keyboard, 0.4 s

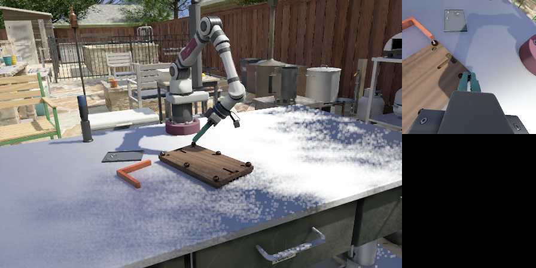R -32 390 1131, -65 75 11, 14 -2 99, 6. Camera 444, -1 31 95, 100 3 0

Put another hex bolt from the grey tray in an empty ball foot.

> f2 x6
